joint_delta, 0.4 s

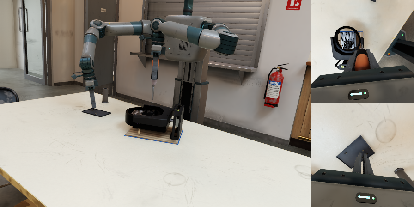R joints 87 32 -126 78 -72 55 76, 630 -250 36, -14 11 -98, -62 -78 0, 7. L joints 80 34 -77 113 -95 100 22, 546 132 270, 0 -1 -100, -83 -55 1, 35. Torso joints 775. Base. Camera 1597 917 475, -78 -57 -26, -60 79 8

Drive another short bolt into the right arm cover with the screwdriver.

R488500510481516509468501 L501500501500501501500490 B500500500
